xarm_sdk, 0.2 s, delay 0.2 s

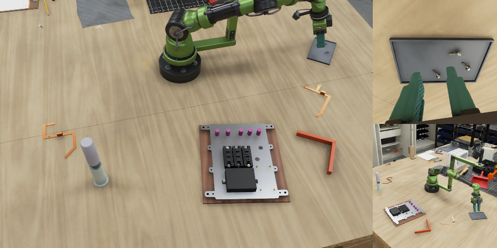R 42 592 58, 16 30 -94, -89 45 -1, 33. Camera 1047 -240 1033, -59 15 -79, 24 97 0
arm.set_servo_cartesian([41.9, 591.8, 57.8, -179.7, 19.5, -116.7])
arm.set_gripper_position(294)

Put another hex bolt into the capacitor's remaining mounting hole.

arm.set_servo_cartesian([15.3, 613.7, 39.7, -179.8, 20.0, -117.2])
